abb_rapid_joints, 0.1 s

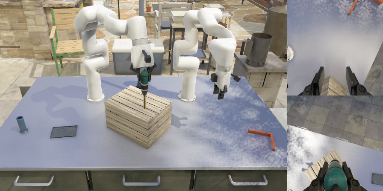R joints 36 2 5 93 -12 62 -153, 524 16 414, 42 12 -90, 29 -96 0, 34. L joints 1 -24 -15 136 -7 67 -91, 401 431 249, 0 0 -100, 98 17 0, 50. Camera 1581 5 976, -85 1 -53, 1 100 0
T_ROB_R: MoveAbsJ [35.9,1.8,4.5,93.2,-11.9,61.7,-152.9], vmax, fine, tool0;
T_ROB_R: g_MoveTo 33.7;
T_ROB_L: MoveAbsJ [0.9,-23.9,-15.3,135.9,-6.5,67.4,-90.6], vmax, fine, tool0;
T_ROB_L: g_MoveTo 50.4;

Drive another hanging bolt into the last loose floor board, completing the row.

T_ROB_R: MoveAbsJ [35.6,-7.7,4.6,102.6,-10.9,62.2,-153.4], vmax, fine, tool0;
T_ROB_R: g_MoveTo 0.0;
